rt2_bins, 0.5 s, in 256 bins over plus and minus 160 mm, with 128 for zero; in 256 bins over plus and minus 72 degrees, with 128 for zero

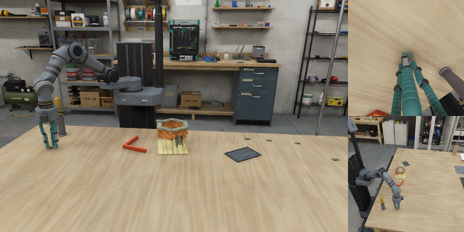R 546 -294 20, 1 0 -100, -25 -97 0, 31. Base. Camera 1679 417 595, -94 -8 -33, -9 100 0

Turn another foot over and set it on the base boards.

0 129 128 126 128 128 129 194 128 128 128
